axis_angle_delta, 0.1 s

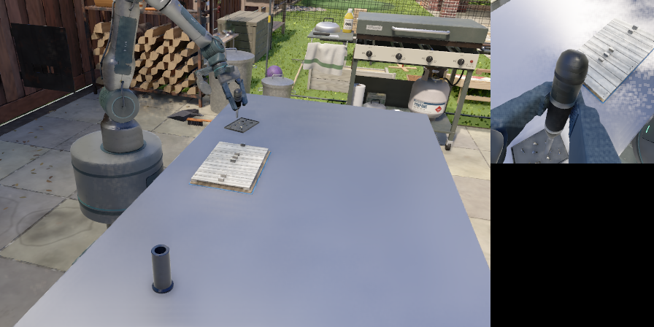R 427 186 145, 51 -33 -80, -80 -53 -29, 27. Base. Camera 831 -1269 668, -21 87 -45, 97 26 4

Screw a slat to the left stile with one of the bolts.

position: -1.3 -5.6 1.2; rotation: -0.60 -0.12 -0.79 8.9; gripper: 0.0
